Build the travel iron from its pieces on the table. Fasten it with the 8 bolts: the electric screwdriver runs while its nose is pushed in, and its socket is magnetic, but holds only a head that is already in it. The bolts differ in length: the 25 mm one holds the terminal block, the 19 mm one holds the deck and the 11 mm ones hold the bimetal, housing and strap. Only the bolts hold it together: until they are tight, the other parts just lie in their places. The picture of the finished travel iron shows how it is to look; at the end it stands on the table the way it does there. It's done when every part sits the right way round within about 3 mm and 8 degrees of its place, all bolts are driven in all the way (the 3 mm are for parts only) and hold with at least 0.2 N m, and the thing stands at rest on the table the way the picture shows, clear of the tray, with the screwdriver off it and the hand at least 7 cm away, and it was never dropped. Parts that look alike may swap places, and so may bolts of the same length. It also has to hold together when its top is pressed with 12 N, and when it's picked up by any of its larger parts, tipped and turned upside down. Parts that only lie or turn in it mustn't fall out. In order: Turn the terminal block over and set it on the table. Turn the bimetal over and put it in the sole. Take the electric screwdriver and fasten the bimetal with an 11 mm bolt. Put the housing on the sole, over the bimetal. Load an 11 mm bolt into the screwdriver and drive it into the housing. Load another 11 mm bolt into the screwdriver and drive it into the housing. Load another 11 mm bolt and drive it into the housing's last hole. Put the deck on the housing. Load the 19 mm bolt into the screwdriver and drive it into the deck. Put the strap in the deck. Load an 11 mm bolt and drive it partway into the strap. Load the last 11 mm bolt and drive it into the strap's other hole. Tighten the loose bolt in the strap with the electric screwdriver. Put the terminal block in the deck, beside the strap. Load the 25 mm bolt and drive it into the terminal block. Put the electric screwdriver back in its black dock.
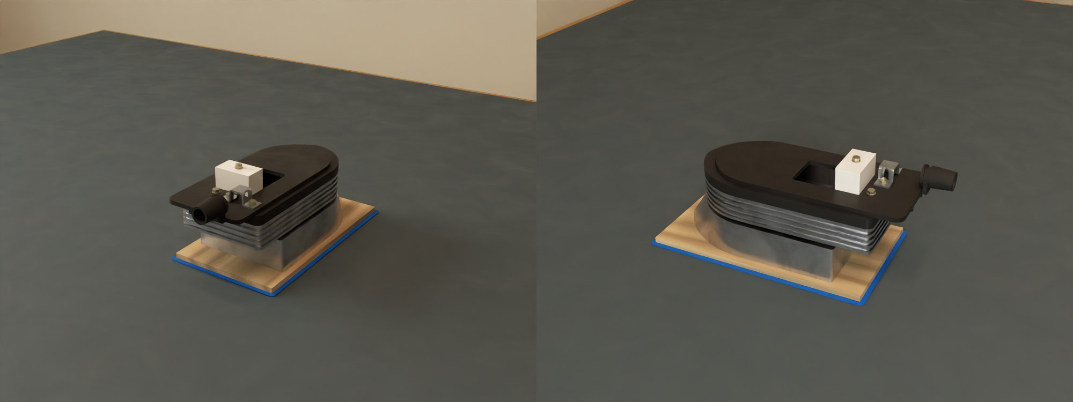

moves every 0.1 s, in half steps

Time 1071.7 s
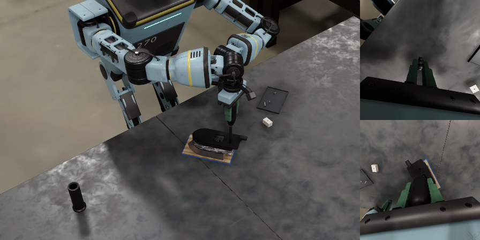C544 R529799570501600499443500418035e453749582 L528841641499600500595500469012e576799701

hold
L505506507502498500500
hold
hold
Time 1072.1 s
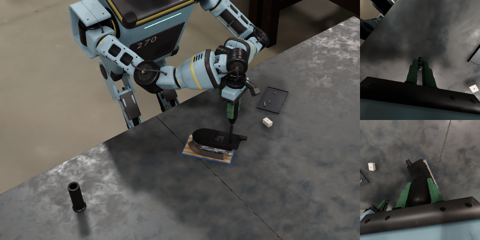C544 R530798571498600496445495416035e461769589 L528841641499600500595500469012e566813703

hold
hold
hold
hold
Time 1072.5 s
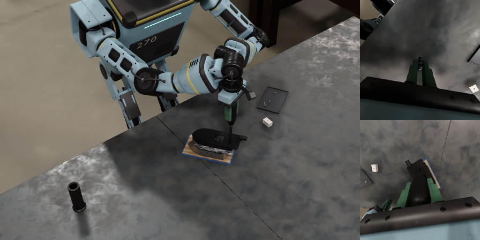C544 R529798570501600499443500418035e460773590 L528841641500600500595500469012e566813703

R500508500
R500506500
R500502500
R500498500
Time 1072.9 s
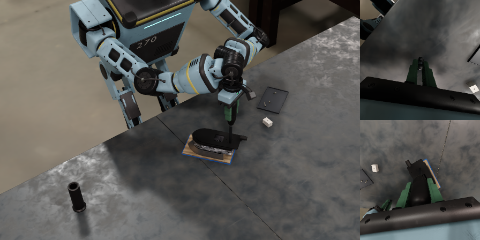C544 R529798570501600499443500418035e460773590 L528841641499600500595500469012e566813703

R500498500e495494495
R500500500
hold
R500504500e495498497
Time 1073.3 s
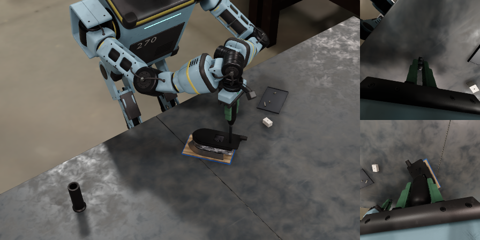C544 R529798570501600500443500418035e460772589 L528841641499600500595500469012e566813703

R500508500
R500512500e493500495
R500512500
Re493498495
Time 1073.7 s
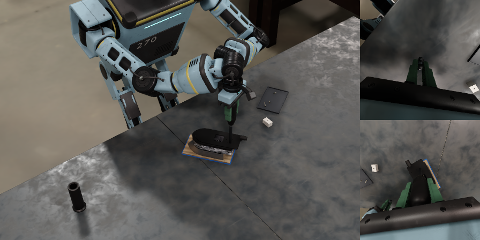C544 R529798570501600499443500418035e459771588 L528841641499600500595500469012e566813703

R500510500
Re493496495
hold
Re495496495
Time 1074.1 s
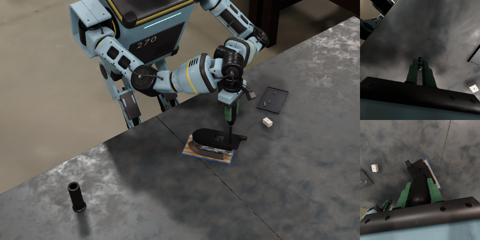C544 R529798570501600499443500418035e458769587 L528841641499600500595500469012e566813703

hold
Re495496495
hold
Re495496495
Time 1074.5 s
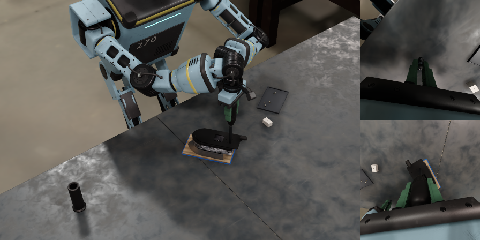C544 R529799570501600499443500418035e457768586 L528841641499600500595500469012e566813703

hold
Re495496497
hold
hold
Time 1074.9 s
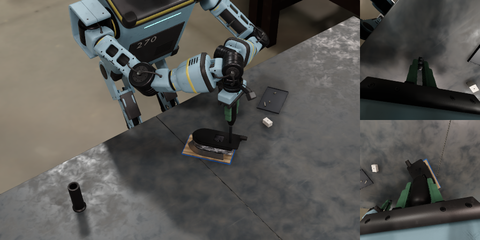C544 R529798570501600499443500418035e456766585 L528841641500600500595500469012e566813703

hold
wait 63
R500508500 L500498500
R500504500e497496496 L500494500
R500498500 L500488498e511486494
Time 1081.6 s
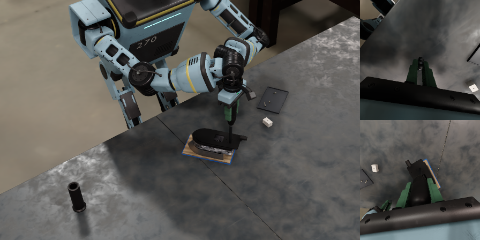C544 R529798570501600499443500418035e456765585 L528840641499600500595500469012e566813703

R500488500e497484496 L500480500e517476492
R496474499e495474493 L501474496e520472487
R490458497e490464489 L501470492e520468481
R477454495e477462481 L501468478e520460469
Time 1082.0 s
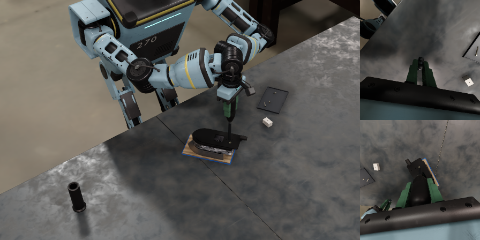C544 R528792570501600500443500418035e455760583 L529834640500600500595500469012e570807700

R462460491500502500500e460464471 L502474459e520452457
R443472484500504500500e440470460 L502478439e517442445
R429480480502504500500e423474456 L503480421e511432436
R420488479502504500500e416472459 L504482411e505426431
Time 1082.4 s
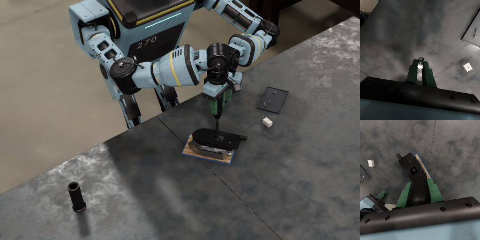C544 R514787566501600500441500420035e442754575 L529829625500600500595501469012e573794688

R418492479500504502500e410464464 L505484408e497428432
R418492479500504502500e413470472 L505484408
R416490477502504502500 L505482408e467470436
R416490477502504500500 L504482411
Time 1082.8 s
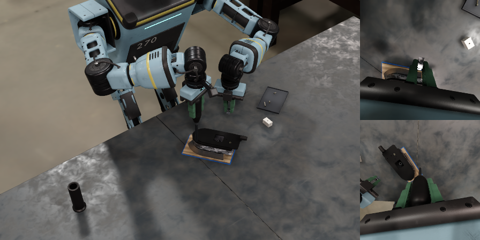C544 R496785561500600500438500421035e424748568 L531825605499600500595501469012e569783673

R416488477500504500500 L503482409
R416494477500504502500 L502488413
R418490477500504502500e423496495 L504486415
R418492479502504500500e421482501 L504496425500502498500e444474449
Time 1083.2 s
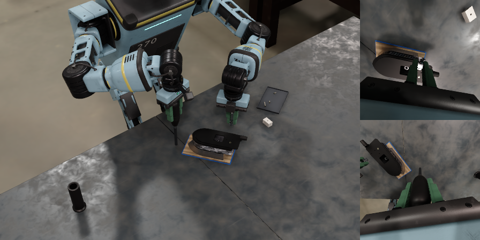C544 R478784556500600500436500423035e406748566 L532823586499600501595501468012e559777659

R418492479502504500500 L503508437
R427488480500504500500 L501512451
R433504483 L501536476
R452494487500502500500e457496508 L502526488
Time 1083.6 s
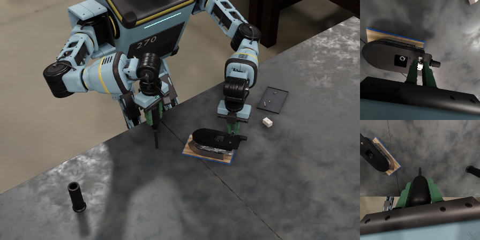C544 R462783551500600501434501425035e390748567 L532827576500600501595500468012e549774652

R469494492 L500522498e496508499
R481496497e484496504 L498514500
Le502510502
Re500494500
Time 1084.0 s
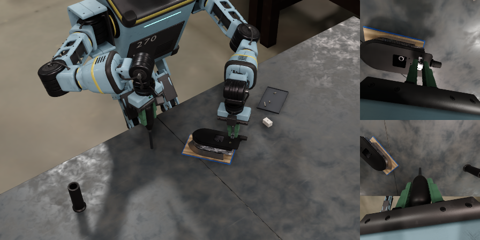C544 R458783551500600501434501425035e386748568 L532829576500600500595500468012e548774652

hold
L502492500
hold
hold
L500502500
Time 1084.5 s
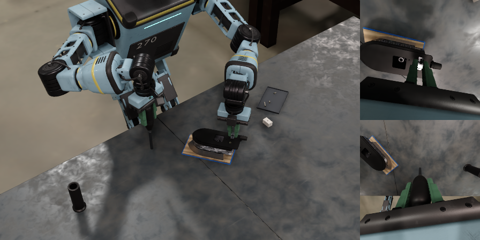C544 R459782551500600501433501425035e386747568 L532829576500600500595500468012e548776652

hold
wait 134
L500502500
L500504502
L500508502
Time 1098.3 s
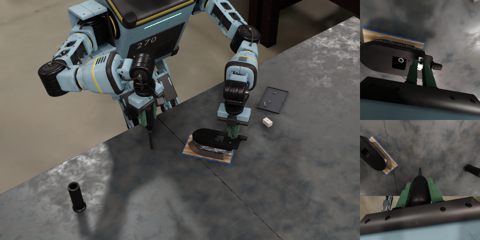C544 R459783551500600501433501425035e386747568 L532830577500600500595500468012e548776652

L500510502
L500508502
L500506500
L500504500
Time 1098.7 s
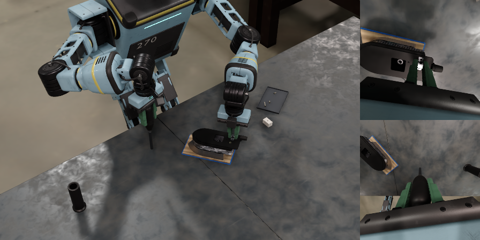C544 R459783551500600501433501425035e386747568 L532831577500600500595500468012e548777652

L500504500
hold
hold
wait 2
Le488526504
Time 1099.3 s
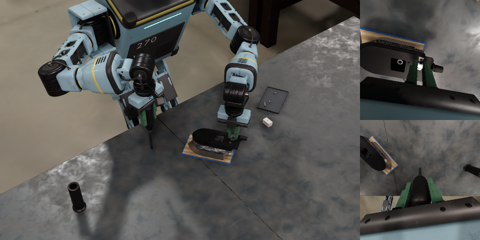C544 R459783551500600501433501425035e386747568 L532832577500600500595500468012e548777652

hold
hold
hold
hold
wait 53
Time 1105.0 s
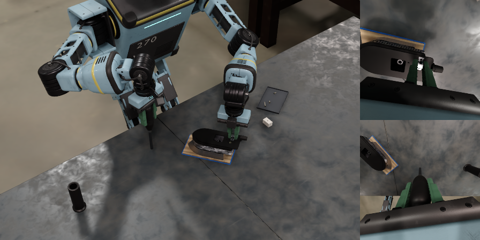C544 R459782551500600501433501425035e386747568 L532832577500600500595500468012e546780652

hold
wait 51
L500500500500500500515
L500500500500500500506
hold
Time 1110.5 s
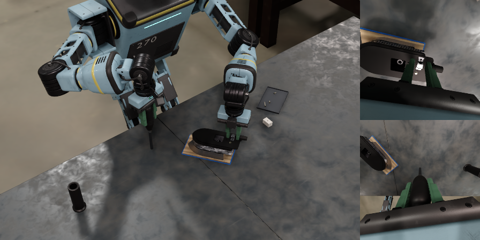C544 R459783551500600501433501425035e386747568 L532832577500600500595500468019e546780652

hold
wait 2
L500498500
L500494500
L500484500
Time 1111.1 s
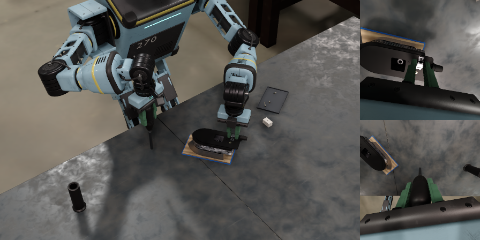C544 R459783551500600501433501425035e386747568 L532831577500600500595500468018e546780652

L500472502
L503466506500494500500
L508464515500486500500
L518472528500474500500
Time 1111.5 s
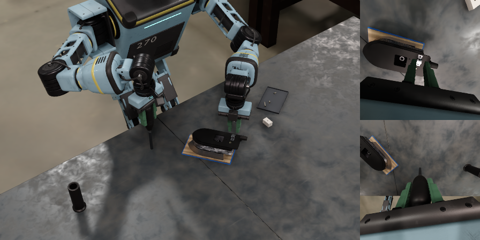C544 R459783551500600501433501425035e386747568 L533823579500600500597500475018e549778653

L528484543500460500500
L536496556500450500500
L541506563500444500500e556526555
L544510567500440500491e563508558
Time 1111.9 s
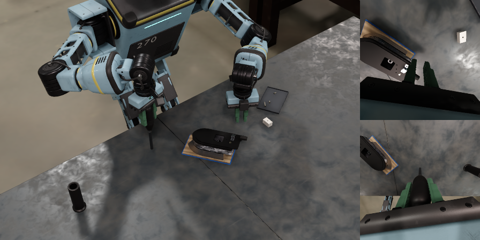C544 R459783551500600501433501425035e386747568 L541823591500600500599500514018e560782663

L544510569502438500500e561500562
L544510567500438502500
L544514567500440502500e546508566
L544516567502438500500e546498566
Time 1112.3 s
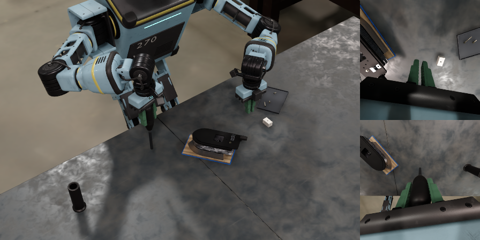C544 R459782551500600501433501425035e386747568 L551825606500600500582500558007e572784677

L543514565500438500500
L543514565500440500500
L543512565500440500500
L543514565500438500500
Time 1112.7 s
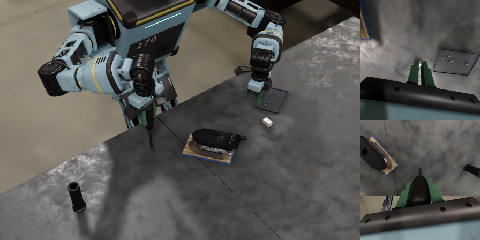C544 R459782551500600501433501425035e386747568 L561829621500600499546500589007e579786693

L543514565500438500500
L544514567500438502500e520500572
L544514567500438502500
L543512565500440500500
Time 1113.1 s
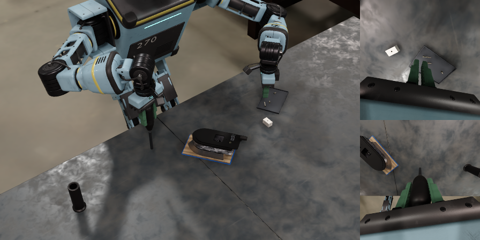C544 R459782551500600501433501425035e386747568 L570832635499600499500501600007e583787709

L541512565502440500500
L544514567500438500500
L543514565500440500500
L541514563500442500500
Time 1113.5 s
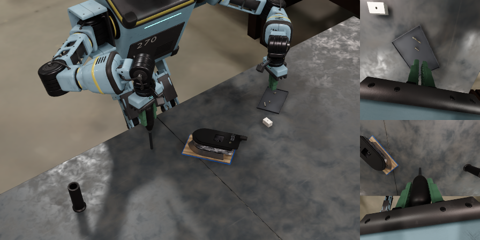C544 R459783551500600501433501425035e386747568 L580835650500600499455501589007e585786725

L536520556500448500500
L530524544500458500500
L520526530500472500500
L510524517500484500500
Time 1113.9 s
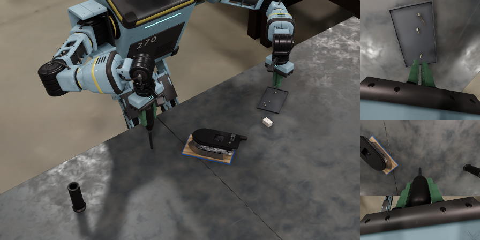C544 R459783551500600501433501425035e386747568 L586840658500600499432501573007e584784736

L505518507
L502512502
hold
hold
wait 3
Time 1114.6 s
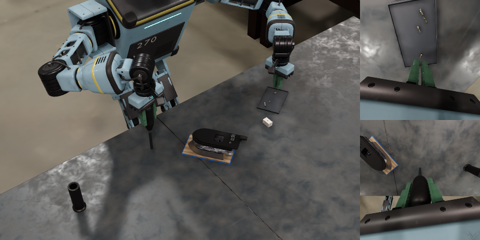C544 R459783551500600501433501425035e386747568 L586842659500600499431501572007e584785737

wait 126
L500502500
L500508500502502500500
L498516500
L498522500500504500500
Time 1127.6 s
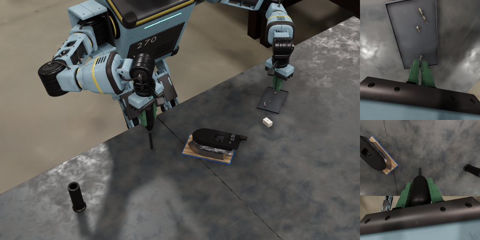C544 R459783551500600501433501425035e386747568 L586845659500600500432500573007e584786736

L500526502500504500500
L500522502
L500516500
L500510500
